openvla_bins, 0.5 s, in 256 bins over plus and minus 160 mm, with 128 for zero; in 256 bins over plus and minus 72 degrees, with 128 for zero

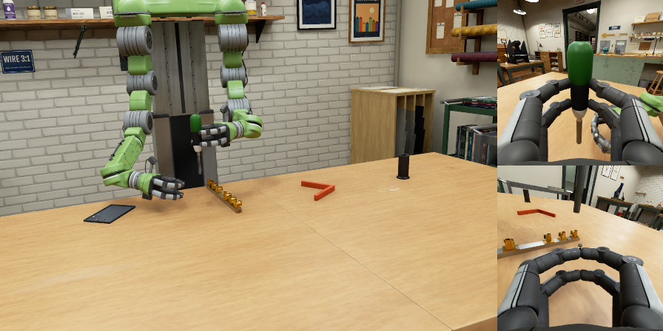R -213 85 1399, 95 21 -23, -24 6 -97, 0, tips 18 -6 130, 18 7 130, -18 5 131, -18 -6 131. L -159 -87 1361, -66 20 -72, -75 -12 65, 21, tips 19 18 145, 18 -19 145, -18 -19 145, -18 18 145. Base. Camera 1242, -5 -97 -25

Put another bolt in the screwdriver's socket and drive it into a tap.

163 119 130 140 139 109 1 128 128 128 128 128 128 128 128 128 128 128 128 128 128 128 128 128 128 14 128 128 128 128 128 128 128 128 128 128 128 128 128 128 128
